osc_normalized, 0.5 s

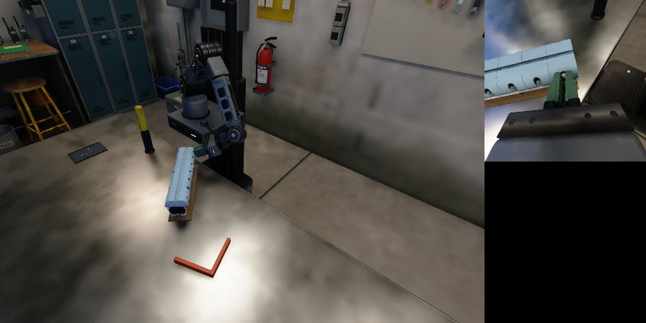R 316 323 856, 55 -67 -49, -77 -64 2, 6. Base. Camera 835 1017 1476, -60 -51 -62, -66 75 2

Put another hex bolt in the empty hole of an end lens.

[0.000, 0.000, 0.000, 0.000, 0.000, 0.000, 0.55, 0.000, 0.000, 0.000]
